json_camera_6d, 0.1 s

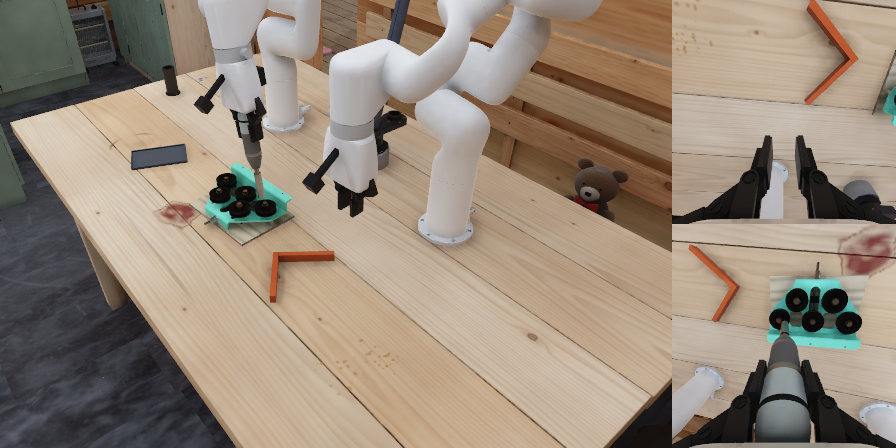R -187 -207 1202, 12 85 52, -69 -31 66, 36. L 28 -46 1063, 0 78 62, -69 -45 57, 24. Camera 810, 0 -79 -62
{"right": {"position": [-0.187, -0.207, 1.202], "rotation": [-0.716, 0.435, -0.546, -0.688, -0.310, 0.656], "gripper": 0.036}, "left": {"position": [0.028, -0.046, 1.063], "rotation": [-0.721, 0.433, -0.541, -0.693, -0.446, 0.566], "gripper": 0.024}}

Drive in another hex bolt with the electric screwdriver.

{"right": {"position": [-0.184, -0.202, 1.200], "rotation": [-0.719, 0.435, -0.542, -0.683, -0.294, 0.669], "gripper": 0.000}, "left": {"position": [0.028, -0.046, 1.063], "rotation": [-0.721, 0.433, -0.541, -0.693, -0.446, 0.566], "gripper": 0.024}}
